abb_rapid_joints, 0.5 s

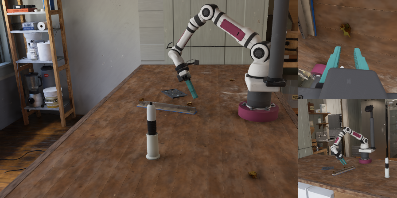R joints 27 51 92 -20 82 -50, 290 -132 44, -44 29 -85, -11 -96 -27, 28. Camera 206 1356 516, 20 -93 -31, -98 -20 -4
MoveAbsJ [27.1,51.1,91.6,-19.9,81.6,-50.0], vmax, fine, tool0;
g_MoveTo 28.3;

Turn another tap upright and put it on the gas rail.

MoveAbsJ [23.7,42.2,105.1,-14.5,58.5,-53.4], vmax, fine, tool0;
